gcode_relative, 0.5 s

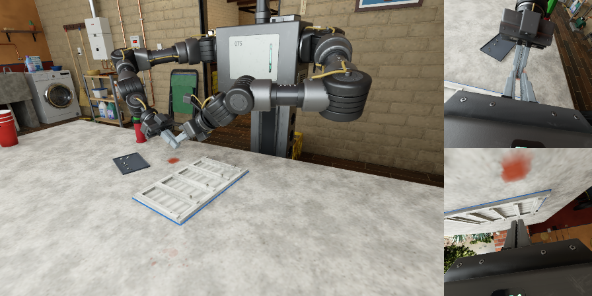R 500 -104 81, 0 82 -57, -100 0 0, 2. L 499 -75 110, 0 -83 -56, -100 0 0, 11. Base. Camera 1031 457 388, -75 -52 -40, -56 83 -3

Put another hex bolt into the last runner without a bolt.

T1 G91 G1 X0.0 Y0.0 Z0.0 A0.0 B0.0 C0.0 S0.0
T2 G91 G1 X-0.2 Y-9.0 Z-8.0 A-0.5 B0.1 C0.0 S11.1
